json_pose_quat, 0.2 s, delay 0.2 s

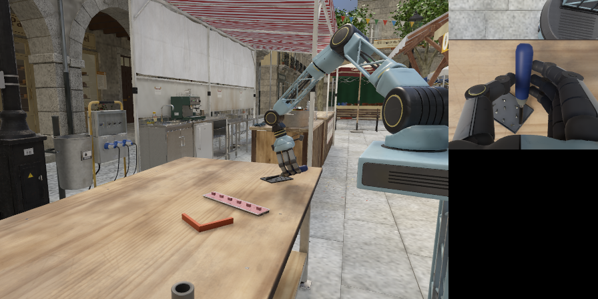R 541 -409 833, -38 -4 -93, -10 100 0, 25, tips 0 -26 175, 30 23 178, 0 23 178, -30 23 178. Base. Camera 82 1012 1177, 51 -84 -16, -86 -52 0
{"arm": {"position": [0.541, -0.409, 0.833], "rotation": [0.192, 0.048, -0.980, 0.011], "gripper": 0.025, "thumb": [0.000, -0.026, 0.175], "index": [0.030, 0.023, 0.178], "middle": [0.000, 0.023, 0.178], "ring": [-0.030, 0.023, 0.178]}, "base": [0.000, 0.000, 0.000]}

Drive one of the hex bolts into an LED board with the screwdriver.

{"arm": {"position": [0.552, -0.398, 0.834], "rotation": [0.192, -0.012, -0.981, -0.001], "gripper": 0.010, "thumb": [0.000, -0.001, 0.165], "index": [0.030, 0.011, 0.174], "middle": [0.000, 0.008, 0.173], "ring": [-0.030, 0.008, 0.173]}}
